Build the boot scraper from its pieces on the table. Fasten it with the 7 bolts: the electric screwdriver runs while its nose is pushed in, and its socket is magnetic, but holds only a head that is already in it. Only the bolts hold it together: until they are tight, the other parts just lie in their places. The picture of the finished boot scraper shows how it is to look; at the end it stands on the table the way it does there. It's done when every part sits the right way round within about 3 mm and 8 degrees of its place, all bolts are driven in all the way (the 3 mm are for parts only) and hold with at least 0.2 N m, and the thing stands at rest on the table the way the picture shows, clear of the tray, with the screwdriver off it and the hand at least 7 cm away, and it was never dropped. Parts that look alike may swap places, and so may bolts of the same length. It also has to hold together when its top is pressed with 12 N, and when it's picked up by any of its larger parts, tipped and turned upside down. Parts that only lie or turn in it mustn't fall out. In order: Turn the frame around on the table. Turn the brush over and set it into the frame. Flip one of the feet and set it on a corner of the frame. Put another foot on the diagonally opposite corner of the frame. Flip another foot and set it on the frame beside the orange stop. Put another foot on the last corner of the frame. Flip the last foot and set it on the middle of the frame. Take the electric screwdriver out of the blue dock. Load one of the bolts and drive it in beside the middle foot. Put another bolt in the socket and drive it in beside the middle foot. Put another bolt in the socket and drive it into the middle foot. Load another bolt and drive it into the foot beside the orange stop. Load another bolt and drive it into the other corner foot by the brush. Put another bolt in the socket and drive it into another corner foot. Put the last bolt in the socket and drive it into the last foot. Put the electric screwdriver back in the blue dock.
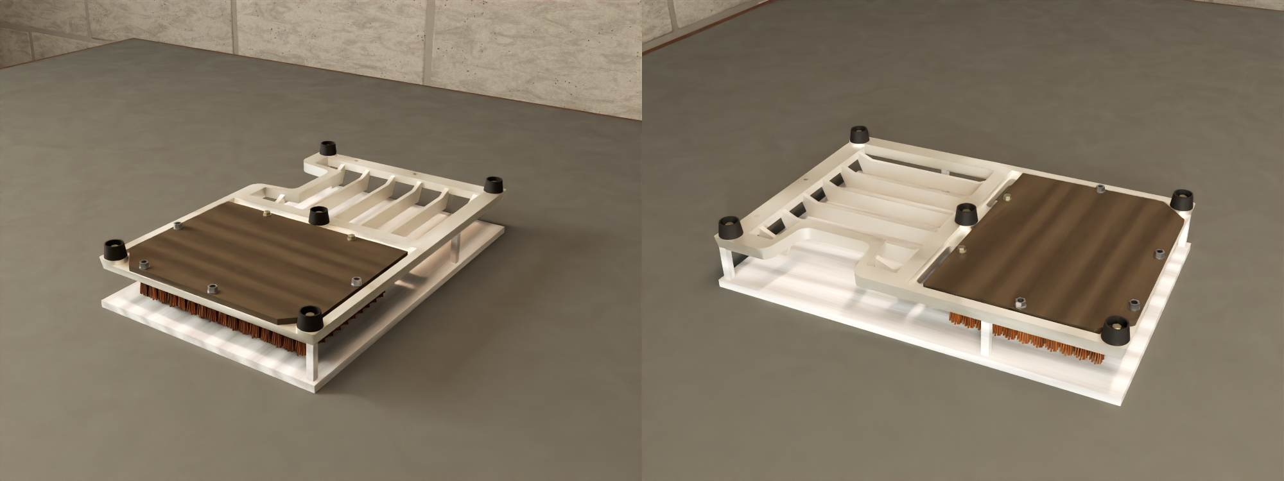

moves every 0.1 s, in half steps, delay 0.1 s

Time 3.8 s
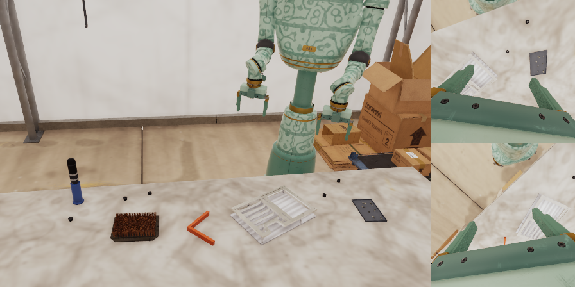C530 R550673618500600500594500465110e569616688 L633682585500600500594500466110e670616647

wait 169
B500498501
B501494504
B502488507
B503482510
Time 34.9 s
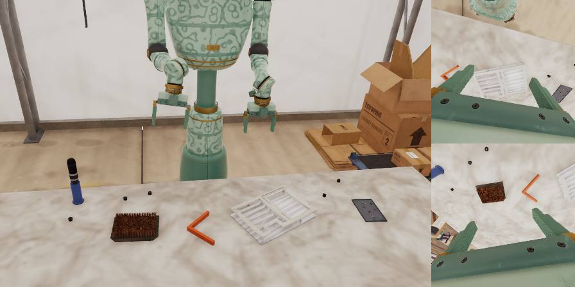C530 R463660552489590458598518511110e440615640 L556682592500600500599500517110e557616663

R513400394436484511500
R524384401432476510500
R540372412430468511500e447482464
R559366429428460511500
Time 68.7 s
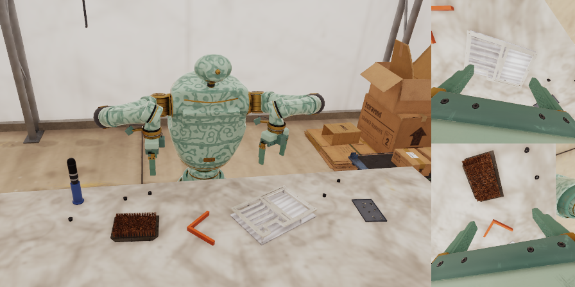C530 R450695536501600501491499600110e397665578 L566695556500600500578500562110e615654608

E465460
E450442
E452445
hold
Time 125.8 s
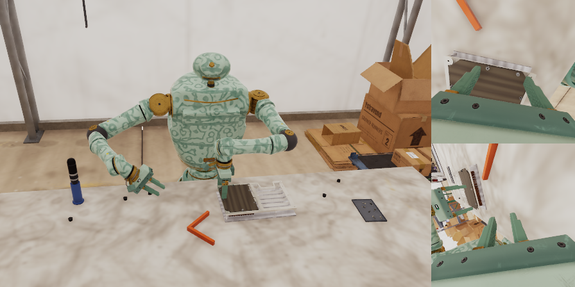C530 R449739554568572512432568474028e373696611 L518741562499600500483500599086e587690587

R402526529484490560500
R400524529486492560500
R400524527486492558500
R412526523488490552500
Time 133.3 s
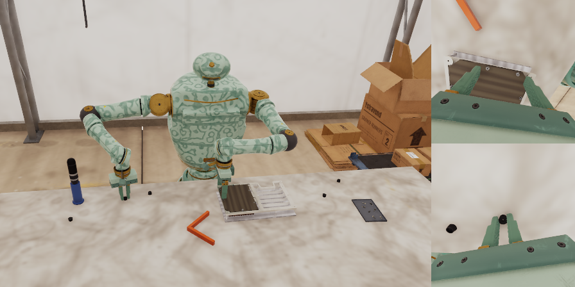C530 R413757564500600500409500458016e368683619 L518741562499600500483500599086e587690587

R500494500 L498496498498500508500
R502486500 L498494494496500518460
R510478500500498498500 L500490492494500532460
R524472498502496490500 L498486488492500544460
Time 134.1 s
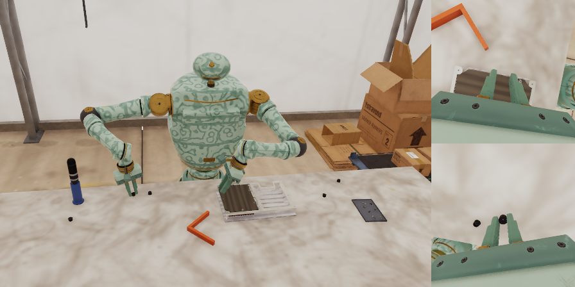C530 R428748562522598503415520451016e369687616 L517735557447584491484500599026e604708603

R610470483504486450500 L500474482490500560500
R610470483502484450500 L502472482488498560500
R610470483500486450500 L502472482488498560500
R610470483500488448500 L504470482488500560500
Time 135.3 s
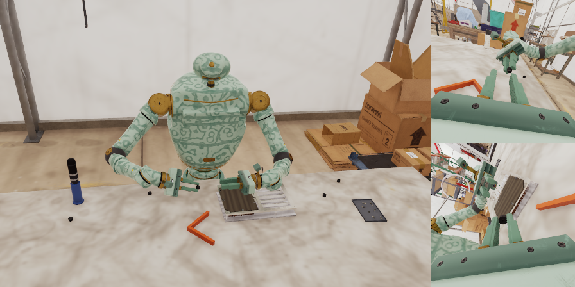C530 R498727549596523517494574433016e402727597 L515722548402500482482501598026e595737624

R576474487494498462500
R554480492496500472500
R532488496498500482500
R514494498
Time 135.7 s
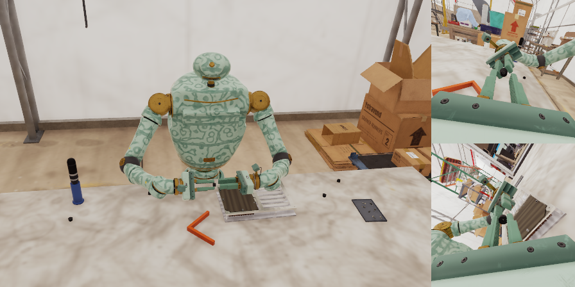C530 R511722547598502518512571431016e415734595 L515722548402500482482501598026e594738624

R504498500500500498500
hold
hold
hold
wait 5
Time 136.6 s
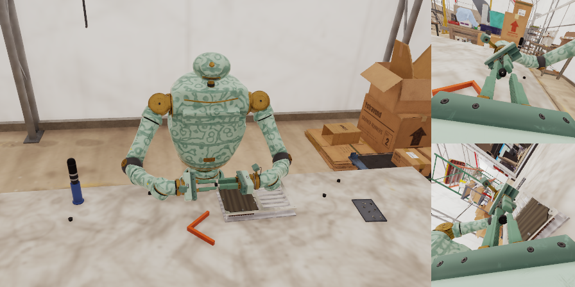C530 R511722547598501518512571431016e415734595 L515722548402500482482501598026e594738624

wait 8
L498500500
L494500498
L490498498
L488498498500500502500
L488498498
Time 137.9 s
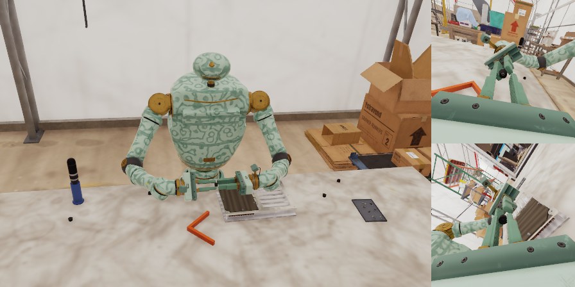C530 R511722547598501518512571431016e415734595 L513722547402500482482501598026e593738623

L492500500
L496500500
hold
hold
L500498502500500500474
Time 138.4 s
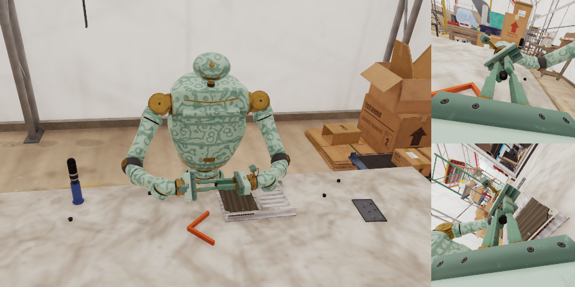C530 R511722547598501518512571431016e415734595 L512722547402499482482501598026e592738623

hold
hold
hold
R500498502500500500515
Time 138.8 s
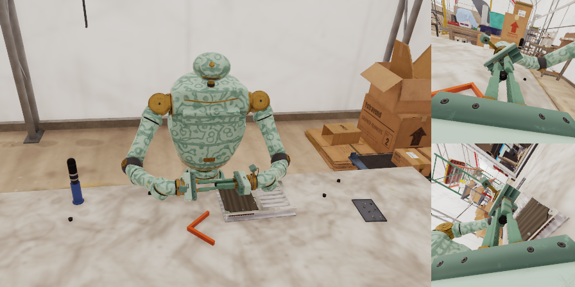C530 R511722547598501518512571431016e415734595 L512722547402499482482501598015e592738623

R500498502500500500512
hold
hold
hold
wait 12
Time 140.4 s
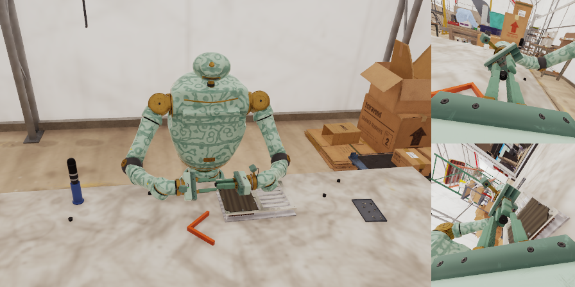C530 R511722547598501518512571431028e415734595 L512722547402499482482501598015e592738623

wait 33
R496500500 L502498502
R492500500 L508500502
R484502502500500504500 L518502502500500496500
R474504506498500510500 L530504504500500490500
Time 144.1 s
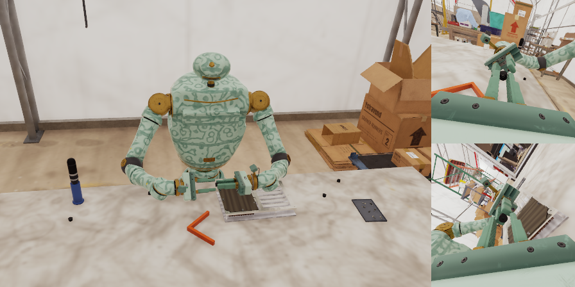C530 R509723547598502518511571431028e414734596 L514722547402500482482501598015e594737623

R456512514496500522500 L548508504504500478500
R440522522494500534500e436468510 L566516502506500466500
R428530533490500546500 L584520499508500454500
R418536539488498554500 L598524497510500446500
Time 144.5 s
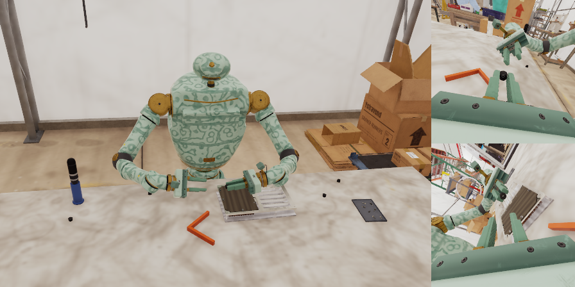C530 R497727552595526517494569428028e400727598 L527726548405524482482501598015e607728623

R412538539488498558500 L604526497512500440500
R410538539490500560500 L604526499512500440500
R408536539490500560500 L606524499512500440500
R406534541488498560500 L608524499512500440500
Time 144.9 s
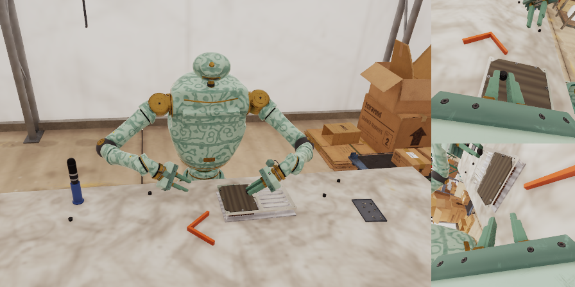C530 R478736560575565513466554423028e384711602 L550731547425564486482501598015e620711620

R404532539488498560500 L610522499512502440500
R404532537490498560500 L610520499512502440500
R402530537490500560500 L610520501512500438500
R402528537490500560500 L610520501512500440500
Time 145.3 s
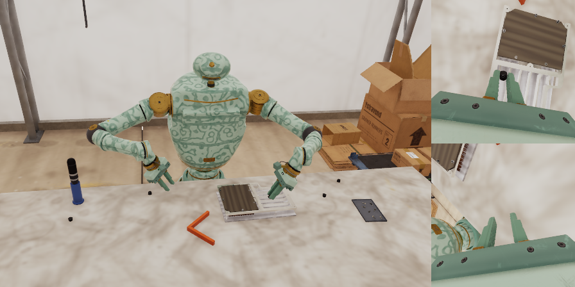C530 R457743568539592506448528419028e376697606 L574736547460591493482500598015e624696617

R410528537490500556500 L602518499510500444500
R420526533492500548500 L588520497510500450500
R442526524494498536500 L564522500508502464500
R462526516496498524500 L540522500504502476500
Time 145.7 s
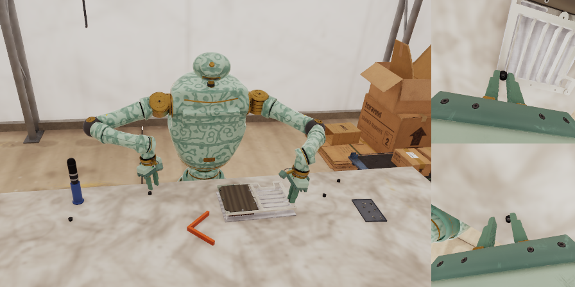C530 R440749575505600500443503418028e373692609 L593741547494600499482500598015e624688614

R482524508498500514500 L518520500e496510496
R494518502 L504516500500502496500
R500510500 L498510502
L498504502
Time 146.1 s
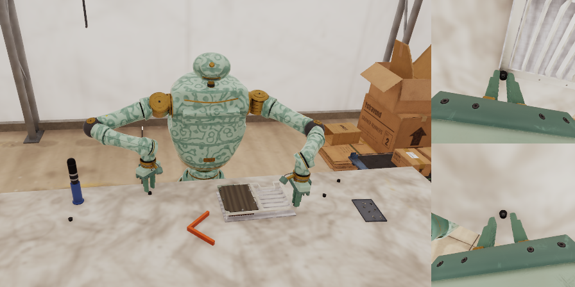C530 R438753575499600499442499418028e373693609 L596744547499600500483500599015e624689614

hold
hold
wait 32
R500502500
R500510500 L500502500
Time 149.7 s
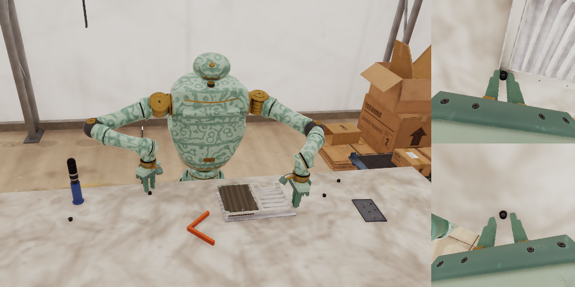C530 R438753575499600499442499418028e373693608 L596745547499600500483500599015e624690614

R500516502 L498506500
R500520502 L498506502
R498518502 L500504502
R500510500
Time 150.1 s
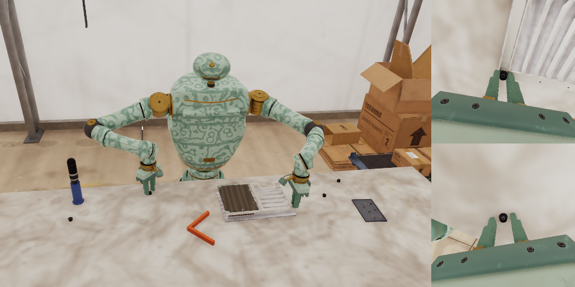C530 R438757576499600500442499418028e374695609 L596746547499600500483500599015e624690614

hold
R500500500
R500500500500500500472 L500500500500500500515
L500500500500498500513
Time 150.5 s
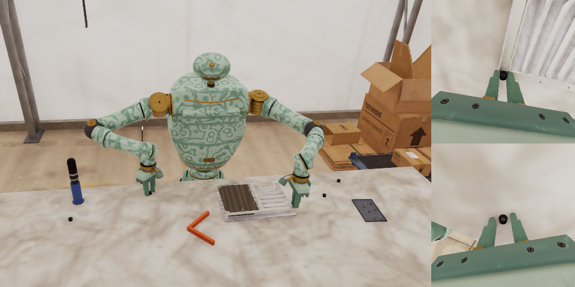C530 R438758575499600500442499418016e374695609 L596746547499600500483500599026e623690614

hold
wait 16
E503499
E519499
E540500
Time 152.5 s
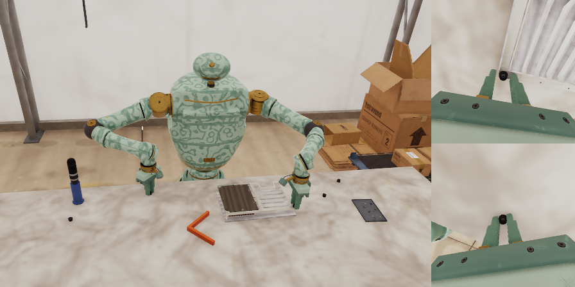C530 R438758575499600500442499418016e374695608 L596746547499600500482500598028e623690614

E550500
R500498502 E541500
hold
hold
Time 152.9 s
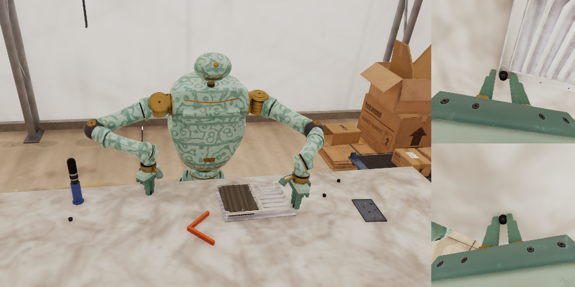C530 R438758575499600500443499418016e374695609 L596746547499600500482500598028e623690614

hold
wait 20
L500498502
R500494500 L500494502
R502488500 L502488502
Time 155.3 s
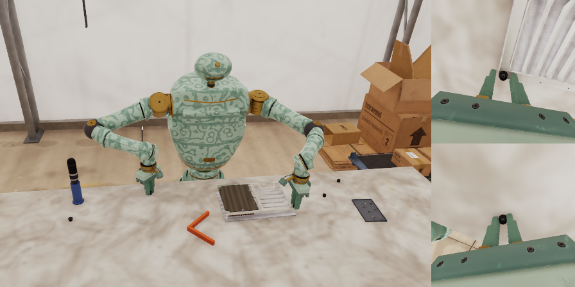C530 R438757575499600500442499418016e374695608 L596746547499600500482500598028e624690614

R506480501 L505482505
R518474502 L514480511
R540474504 L532484525
R564476505 L549492541
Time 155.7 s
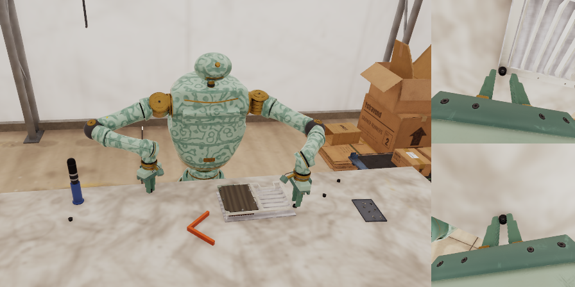C530 R441753575499600499442499418016e376697605 L598742548499600500482500598028e626688617

R585478505 L566502555
R599480506 L577510561
R603484507e587520414 L581512564
R603484505e592494413 L580514566
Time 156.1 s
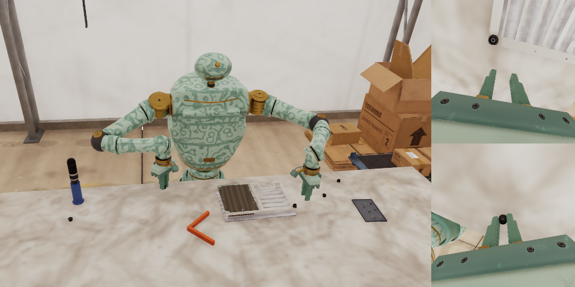C530 R460749577499600500442499418016e392704587 L613743560499600500482500598028e634687632

R603484505e596484420 L580512566
R603484507e600482429 L579512563
R603482507e602480439 L572512558
R603482505e604478450 L561516549
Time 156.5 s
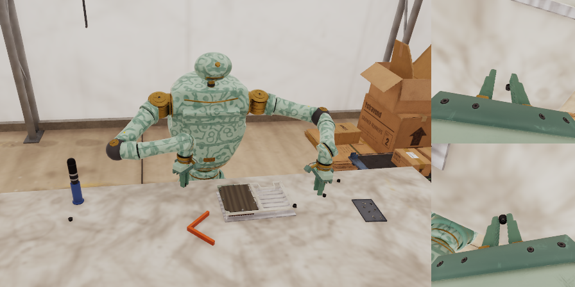C530 R483745578499600499442499418016e414700571 L630746574499600500482500598028e639684648

R603482505 L544522534
R601484506 L525524519
R595488505 L510520510
R583494505e580482490 L501512504
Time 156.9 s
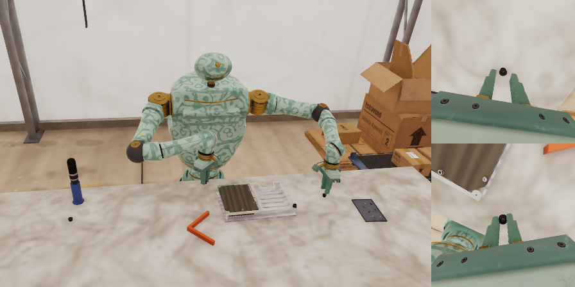C530 R505742579498600500442499418016e438697565 L638751580499600500483500598028e639684652

R558504504 L500506500
R536512501
R516516499
R504514501
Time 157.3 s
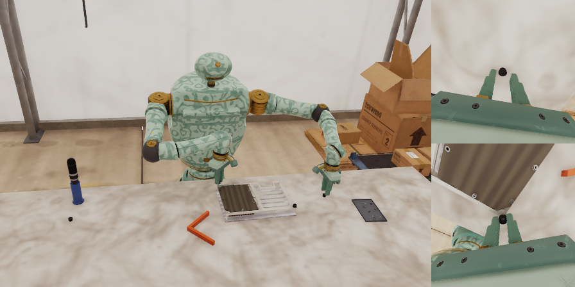C530 R517743579499600500442499418016e446696565 L639753581499600500482500598028e639684652

R498508502
hold
R500500500
hold
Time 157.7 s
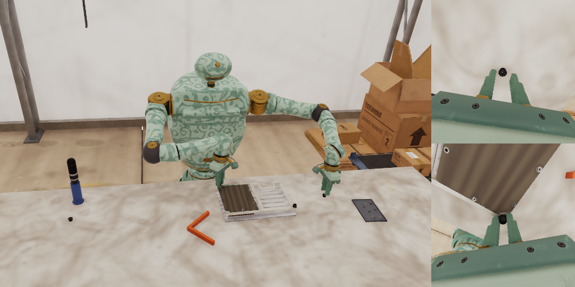C530 R517745579499600500442499418016e446697565 L639753581499600500482500598028e639684652

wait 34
R498502502 L500502500
R498504502 L498510500
R498506502 L498516500
R500506500 L500516500
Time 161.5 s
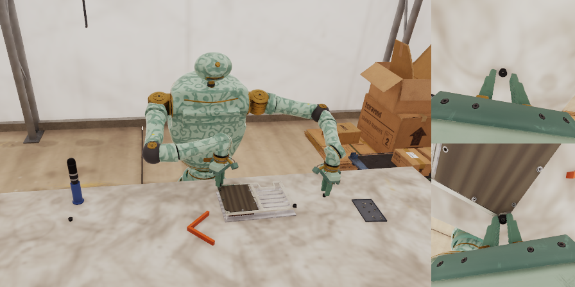C530 R516746579499600500442499418016e446697565 L638754580499600500482500598028e639685651

R500504500 L500512500
R500502502
hold
hold
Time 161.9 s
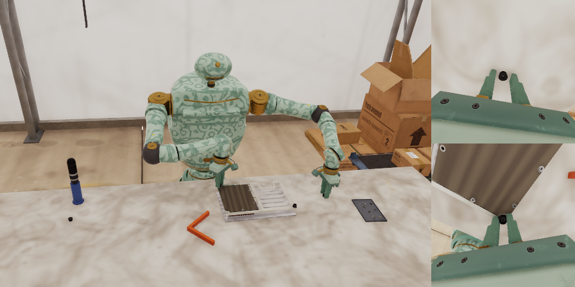C530 R516747579500600499442499418016e446698565 L638756580499600500482500598028e639686651

R500500500500500500514 L500500500500502500472
R500500500500500500512
hold
hold
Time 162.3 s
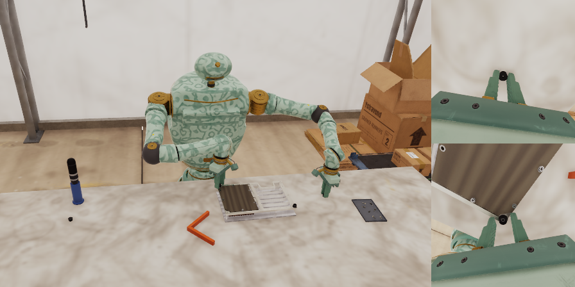C530 R516747579499600500442499418028e446698565 L639757580499600500483500599016e639686651

L500498502
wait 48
R500496502 L500496500
R500490502 L500492500
R502484500500500498500 L496484501498498502500
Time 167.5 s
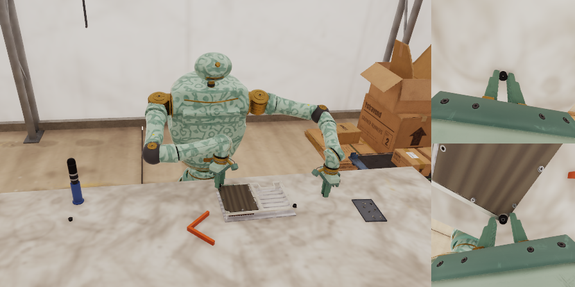C530 R516746579499600500442499418028e446697565 L639756580499600500483500599016e639685651

R504478499503500495503 L488476500497498504500
R513474497507500487500 L470470496493498513500
R524474493513500476495 L446468493487496526500
R535476489521500466500 L422468490482492537500
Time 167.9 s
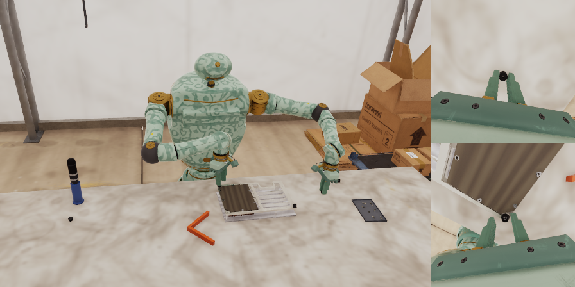C530 R520741578510599505443510418026e443698565 L632750579489599494481504598016e640684654

R544478487528500455500 L403466486476492546500
R548480483529500449500 L393464484473492554500
R548480483529500447500 L389464483472490556500
R548478483529500447500e490574539 L391462484474490558500
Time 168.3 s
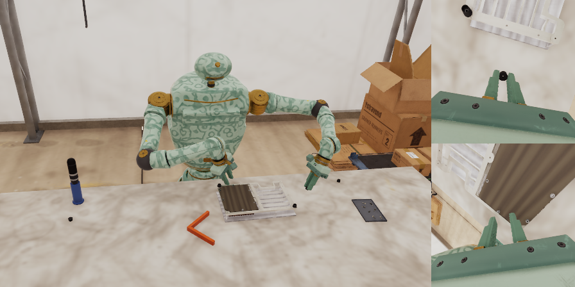C530 R530736575543586526453546424026e437712571 L610743576456586475471513595016e640682661

R547476481531500447500 L391460484474492558500
R547474481531500447500 L391458486474494558500
R547470481529502447500 L393456486476494558500
R545470481529502447500 L395454486476494558500
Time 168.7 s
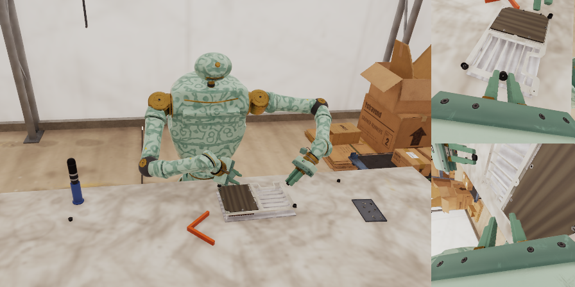C530 R540731570572556542477576439026e440725579 L587734573427555459461516591016e640682663

R543470480531500447500 L397454487478494559500
R542470482529500449500 L403458486479496555500
R542472484526502452500 L413462488479496551500
R539478490522502462500 L430468492483496541500
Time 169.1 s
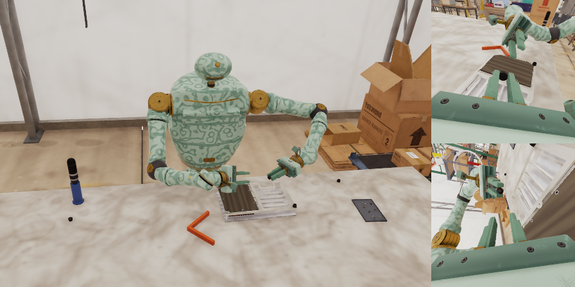C530 R549724566585516550509590457026e449732586 L566725570414515451452512587016e639690659

R535486499515502475500 L452478496490498531500e491536482
R527490506509500486500 L472486498494498517500
R521494508503500495500e524506511
R513498509
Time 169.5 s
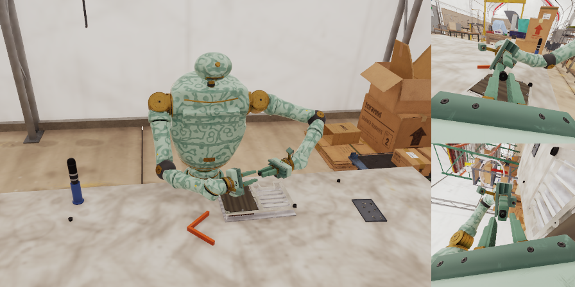C530 R555722566586501551521591464026e456734589 L559722569414500449449509586016e638695656

R507500506
hold
hold
hold
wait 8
